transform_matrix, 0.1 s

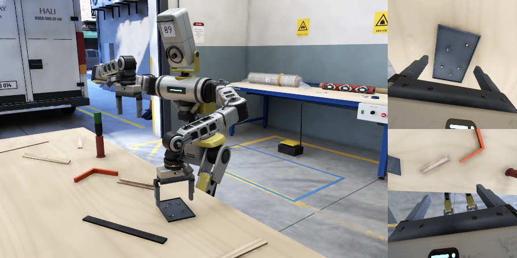R 404 -12 1044, 1 0 -100, 0 -100 0, 110. L 533 344 799, 0 0 -100, 87 -50 0, 110. Base. Camera 1305 1023 1306, -77 -59 -24, -61 79 -1
right matrix: 1.000 0.001 0.008 0.404 0.001 -1.000 0.000 -0.012 0.008 0.000 -1.000 1.044; gripper: 0.110
left matrix: 0.495 0.869 0.003 0.533 0.869 -0.495 -0.002 0.344 -0.001 0.004 -1.000 0.799; gripper: 0.110
base: 0.000 0.000 0.000

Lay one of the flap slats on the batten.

left matrix: 0.495 0.869 0.002 0.532 0.869 -0.495 -0.003 0.343 -0.002 0.003 -1.000 0.832
